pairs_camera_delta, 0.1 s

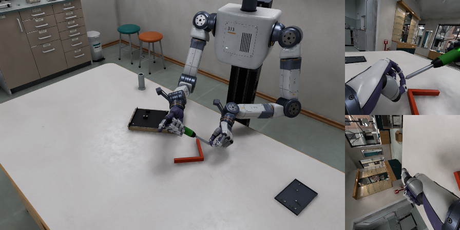R 23 40 1004, 35 16 -92, -52 85 -5, 0, tips 54 100 78, 23 34 62, 5 30 65, -11 33 71, -28 43 75. L 167 139 1148, -69 72 -7, -34 -24 91, 0, tips 19 -40 106, 20 -53 108, 7 -45 62, -10 -43 56, -22 -42 51. Base. Camera 856, 0 -81 -59

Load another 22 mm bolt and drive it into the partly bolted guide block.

R: position x=+0 y=-1 z=-1 rotation rx=+0.2 ry=+0.1 rz=-0.1 thumb thumb_x=+0 thumb_y=+0 thumb_z=+0 index index_x=-1 index_y=+1 index_z=-1 middle middle_x=+0 middle_y=+3 middle_z=-4 ring ring_x=+0 ring_y=+2 ring_z=-3 little little_x=+0 little_y=+0 little_z=-1 | L: position x=+4 y=+2 z=+2 rotation rx=+0.0 ry=+0.0 rz=+0.0 thumb thumb_x=+0 thumb_y=-4 thumb_z=-2 index index_x=+0 index_y=+4 index_z=-2 middle middle_x=+0 middle_y=+0 middle_z=+0 ring ring_x=+0 ring_y=+0 ring_z=+0 little little_x=+0 little_y=+0 little_z=+0 | base forward=+0 left=+0 turn_left=+0.0
